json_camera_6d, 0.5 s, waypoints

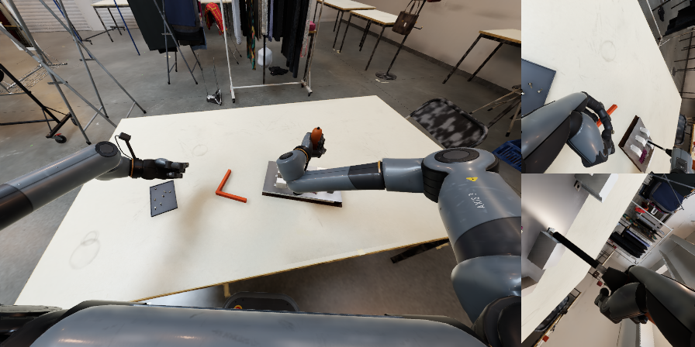R 254 -108 659, 97 -11 21, -22 -71 67, 0, tips 38 57 106, 24 37 70, 6 36 69, -12 32 64. L -256 -25 614, 100 1 8, 8 -12 -99, 0, tips 17 -40 107, 24 -51 109, 6 -44 65, -13 -42 58. Base. Camera 610, 0 -64 -77
{"right": {"position": [0.254, -0.108, 0.659], "rotation": [-0.074, 0.695, 0.715, -0.221, -0.711, 0.668], "gripper": 0.000, "thumb": [0.038, 0.057, 0.106], "index": [0.024, 0.037, 0.070], "middle": [0.006, 0.036, 0.069], "ring": [-0.012, 0.032, 0.064]}, "left": {"position": [-0.256, -0.025, 0.614], "rotation": [-0.002, -0.993, 0.119, 0.082, -0.119, -0.989], "gripper": 0.000, "thumb": [0.017, -0.040, 0.107], "index": [0.024, -0.051, 0.109], "middle": [0.006, -0.044, 0.065], "ring": [-0.013, -0.042, 0.058]}, "base": [0.000, 0.000, 0.000]}

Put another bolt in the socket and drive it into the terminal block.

{"right": {"position": [0.253, -0.107, 0.659], "rotation": [-0.073, 0.695, 0.715, -0.221, -0.711, 0.668], "gripper": 0.000, "thumb": [0.037, 0.060, 0.104], "index": [0.024, 0.046, 0.057], "middle": [0.007, 0.046, 0.058], "ring": [-0.012, 0.043, 0.052]}, "left": {"position": [-0.184, -0.018, 0.616], "rotation": [-0.420, -0.879, -0.223, 0.038, 0.229, -0.973], "gripper": 0.000, "thumb": [0.018, -0.042, 0.106], "index": [0.024, -0.047, 0.106], "middle": [0.006, -0.044, 0.065], "ring": [-0.013, -0.041, 0.058]}, "base": [0.000, 0.000, 0.000]}
